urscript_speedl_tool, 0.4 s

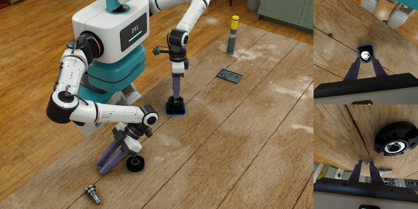R -205 964 797, -66 67 -35, 47 0 -88, 30. L 79 886 1145, 0 100 0, -2 0 100, 44. Base. Camera 982, 0 64 77, 100 0 0

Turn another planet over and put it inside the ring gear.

speedl(in_tool([0.000, 0.000, 0.000, 0.00, 0.00, 0.00]), a=5) # right
rq_move(236) # right
speedl(in_tool([0.000, 0.000, 0.000, 0.00, 0.00, 0.00]), a=5) # left
rq_move(167) # left
set_base([0.000, 0.000, 0.000])
